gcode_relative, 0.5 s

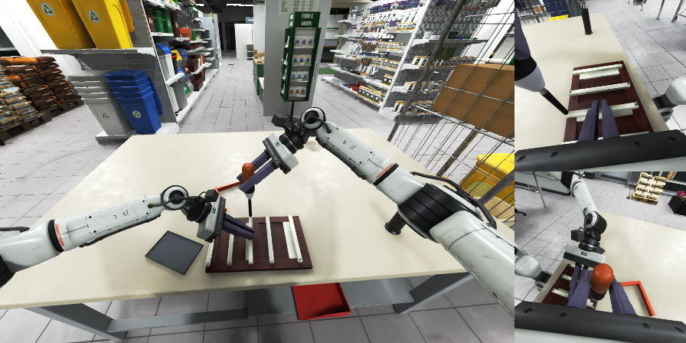R 547 9 194, -13 75 -65, 99 17 0, 35. L 472 -5 38, -3 -74 -67, -100 3 0, 8. Base. Head -4 38. Camera 156 -6 538, 79 -6 -61, -7 -100 0

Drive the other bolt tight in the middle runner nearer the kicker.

T1 G91 G1 X0.0 Y0.0 Z0.0 A0.0 B0.0 C0.0 S25.7
T2 G91 G1 X0.0 Y0.0 Z0.0 A0.0 B0.0 C0.0 S9.0
